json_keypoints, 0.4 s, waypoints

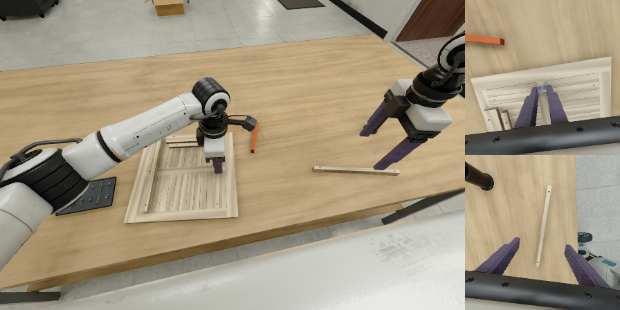R 365 -447 128, 0 0 -100, -96 26 0, 100. L 458 -38 30, 0 0 -100, -99 16 0, 20. Base. Head -12 55. Camera 140 -15 537, 56 -12 -82, -21 -98 0
{"right": {"points": [364.7, -446.5, 248.1, 422.8, -462.5, 128.2, 307.1, -431.0, 128.0]}, "left": {"points": [457.9, -38.0, 149.8, 438.0, -34.7, 29.9, 477.4, -41.3, 29.8]}, "base": [0.0, 0.0, 0.000], "head": [-0.209, 0.959]}

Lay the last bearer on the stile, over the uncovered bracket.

{"right": {"points": [364.8, -446.5, 248.1, 422.8, -462.4, 128.3, 307.2, -431.0, 128.0]}, "left": {"points": [458.1, -37.2, 152.6, 430.6, -32.5, 32.7, 484.8, -41.5, 32.5]}}
